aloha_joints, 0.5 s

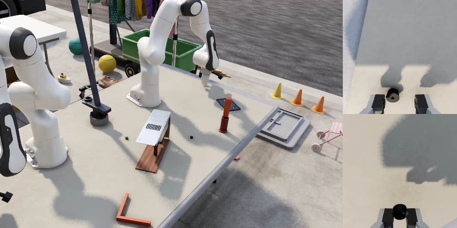R joints -58 13 -10 159 17 9 -121, 174 -717 48, 0 0 -100, 60 -80 1, 14. L joints -59 24 -8 145 16 12 -60, 214 780 25, 0 0 -100, 38 -93 0, 34. Camera 1164 -1007 1012, -48 70 -53, 80 59 6
[-1.021, 0.416, -0.140, 2.523, 0.283, 0.214, -1.040, 0.43, -1.004, 0.229, -0.182, 2.773, 0.300, 0.149, -2.113, 0.18]

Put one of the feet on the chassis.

[-1.021, 0.416, -0.141, 2.522, 0.283, 0.216, -1.040, 0.43, -0.657, 0.076, -0.261, 2.815, 0.076, 0.256, -1.630, 0.00]
